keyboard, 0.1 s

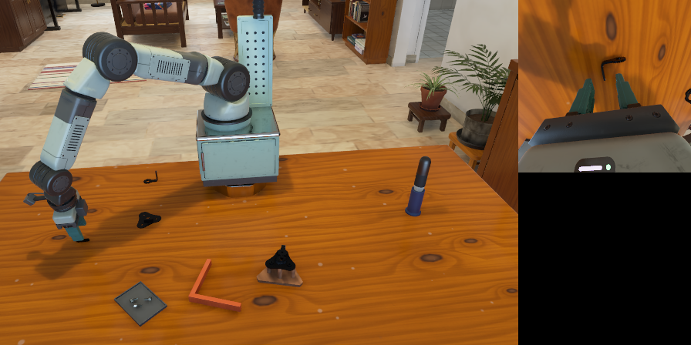R -522 760 881, -4 97 25, -14 -25 96, 40. Camera 817, -1 55 84, 100 1 0

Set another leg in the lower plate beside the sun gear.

> d1 f4 w1 x28
